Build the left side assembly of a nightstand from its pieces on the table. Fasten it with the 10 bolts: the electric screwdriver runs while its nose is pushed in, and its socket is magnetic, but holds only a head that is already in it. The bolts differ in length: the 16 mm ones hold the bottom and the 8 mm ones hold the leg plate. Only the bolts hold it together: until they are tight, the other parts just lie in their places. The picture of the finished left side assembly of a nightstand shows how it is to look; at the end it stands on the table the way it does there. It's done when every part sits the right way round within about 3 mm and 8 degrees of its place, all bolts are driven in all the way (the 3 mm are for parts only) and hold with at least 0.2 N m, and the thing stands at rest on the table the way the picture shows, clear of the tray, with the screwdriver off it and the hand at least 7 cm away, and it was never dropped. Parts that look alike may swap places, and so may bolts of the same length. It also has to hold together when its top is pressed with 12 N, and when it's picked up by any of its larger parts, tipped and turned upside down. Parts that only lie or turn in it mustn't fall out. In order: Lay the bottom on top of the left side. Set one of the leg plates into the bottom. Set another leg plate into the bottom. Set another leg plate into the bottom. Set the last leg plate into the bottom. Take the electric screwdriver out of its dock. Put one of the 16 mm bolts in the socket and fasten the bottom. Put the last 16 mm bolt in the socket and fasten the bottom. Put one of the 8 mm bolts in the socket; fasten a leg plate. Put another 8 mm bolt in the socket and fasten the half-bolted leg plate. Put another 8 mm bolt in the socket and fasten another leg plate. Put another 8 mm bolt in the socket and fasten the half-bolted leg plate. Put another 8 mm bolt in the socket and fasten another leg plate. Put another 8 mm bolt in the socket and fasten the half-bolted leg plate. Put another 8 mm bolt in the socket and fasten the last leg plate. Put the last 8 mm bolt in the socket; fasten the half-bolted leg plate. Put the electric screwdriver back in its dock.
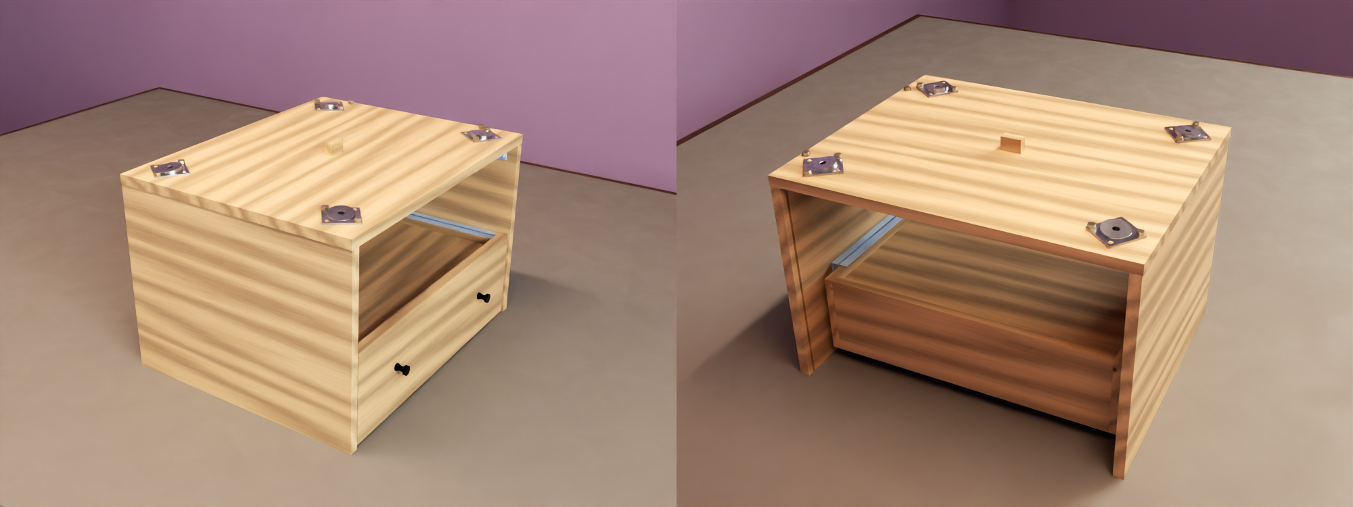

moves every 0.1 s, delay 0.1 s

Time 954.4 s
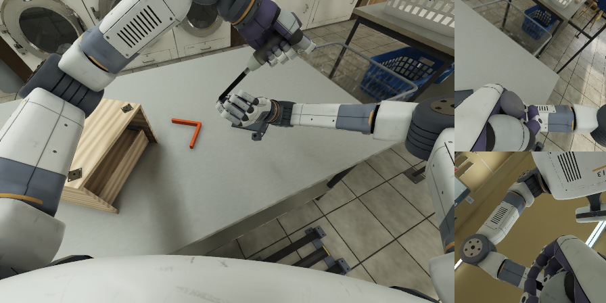C553 R496568342413458527484473405000t519541606i519554607m507544564r490542557l478541551e601559307 L539543335567555450462467414000t534435602i520460566m505461566r490466562l478468559e426551325

R500500500503497500500t500504497 Lt500498499i501493491
Ri500497500 L500500500
L501499499
L502498499m500494490
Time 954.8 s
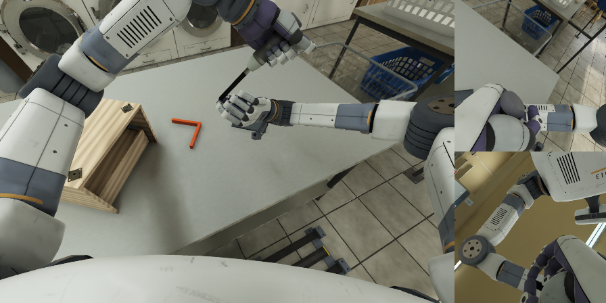C553 R497568342413457525485474405000t518541606i519554607m507544564r490542557l478541551e600558308 L539543335567554450462467414000t535435602i520460566m505461566r490466562l478468559e426551325

R500500500 L503496500
Rt501504497i501497498 L503495501
L503495500m500494491
Rt501504498 L504496500
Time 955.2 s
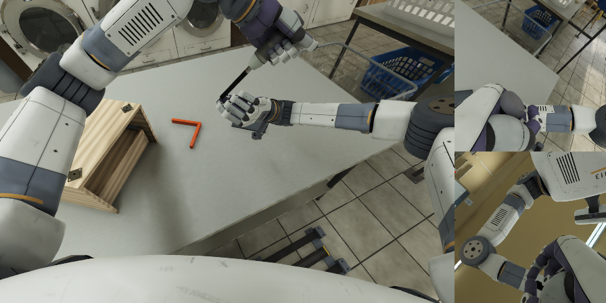C553 R497568342413457525485474405000t518542605i519554608m507544564r490542557l478541551e600558308 L540542335567555450462467414000t535435602i520460566m505461566r490466562l478468559e427551326

Rt500502500i501497498 L503497500
hold
Ri500497498 L499500500r500490492
hold
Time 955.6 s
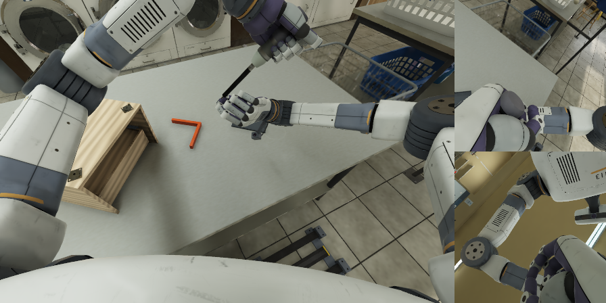C553 R497568342413457525485474405000t518542605i520553607m507544564r490542557l478541551e599558308 L541541335567554450462467414000t535435602i520460566m506461566r490466562l478468559e428550326

hold
hold
Lt499498498
Lr499490492
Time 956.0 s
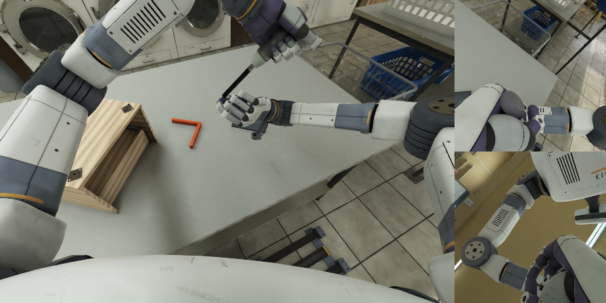C553 R497568342413457525485474405000t518542605i519553607m507544564r490542557l478541551e599558308 L541541335567554450462467414000t535435602i520460566m506461566r491466562l478468559e428550326

hold
hold
Lr498490492
hold
Lt499499500
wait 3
Lm499493492
hold
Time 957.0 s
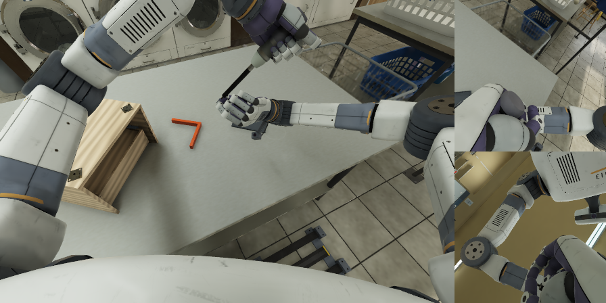C553 R497568342413457525485474405000t518542605i519553607m507544564r490542557l478541551e599558308 L541541335567554450462467414000t534435602i520460566m506461566r490466562l478468559e428550326

hold
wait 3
Lm500494491l501492491
Lt500498499
hold
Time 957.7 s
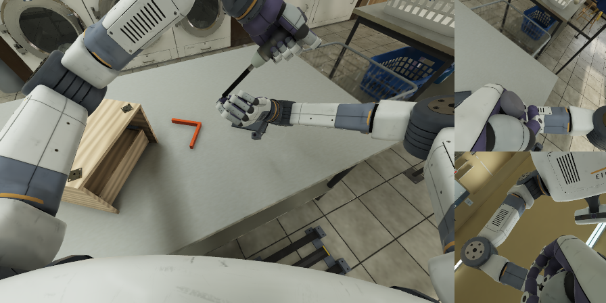C553 R497568342413457525485474405000t518542605i519553607m507544564r490542557l478541551e599558308 L541541335567554450462467414000t534435602i520460566m505461566r490466562l478468559e428550326

hold
hold
Lm500494491
hold
Ll500492490
Lr499490492
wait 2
Li501493492m501494491
hold
